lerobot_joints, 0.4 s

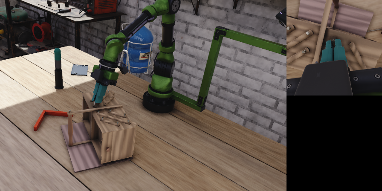R joints -18 6 -23 115 -5 45 -21, 415 -20 183, 35 1 -94, 0 -100 -1, 6. Camera 1016 626 708, -71 -51 -49, -63 77 12
{"j1.pos": -17.7, "j2.pos": 6.2, "j3.pos": -22.8, "j4.pos": 115.0, "j5.pos": -4.7, "j6.pos": 45.2, "j7.pos": -20.9, "grip.pos": 7}

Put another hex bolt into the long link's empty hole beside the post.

{"j1.pos": -17.7, "j2.pos": 6.2, "j3.pos": -22.7, "j4.pos": 115.4, "j5.pos": -4.5, "j6.pos": 44.8, "j7.pos": -20.8, "grip.pos": 0}
